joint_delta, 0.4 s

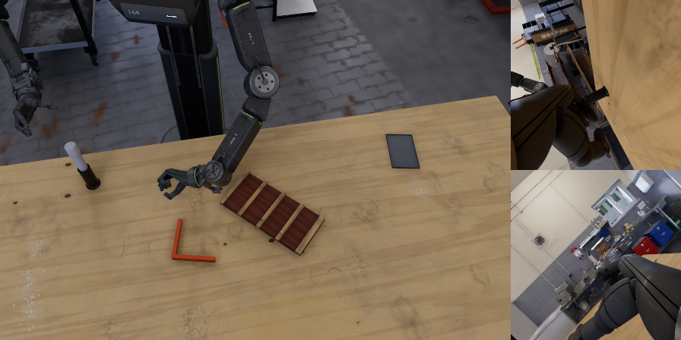R joints 47 77 -92 109 75 44 76, 477 -247 314, 35 94 7, 93 -35 13, 81, tips 13 -10 103, 18 88 105, 3 90 105, -10 90 102, -24 88 85. L joints 41 31 -69 57 -39 53 -5, 541 77 93, 66 -63 -42, 71 70 6, 4, tips 15 -27 90, 15 -52 92, 5 -36 62, -9 -34 56, -18 -33 50. Torso joints 830. Base. Camera 1127 457 1200, -54 -8 -84, -16 99 1

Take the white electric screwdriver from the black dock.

R499502499498495504506500t501500500i501502500r500500500l500500500 L500501498507498494504501t500500500m500500500l500500500 B500501501
